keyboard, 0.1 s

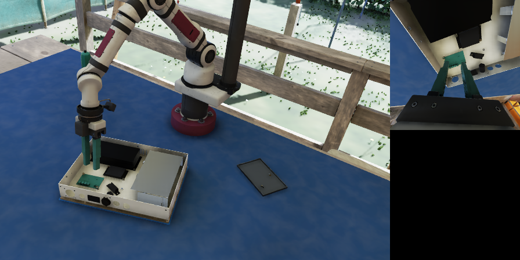R -233 696 765, 0 97 -23, 82 -14 -56, 30. Camera 768, 6 58 81, 100 -9 0

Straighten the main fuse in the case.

> d4 r2 s2 e4 l1
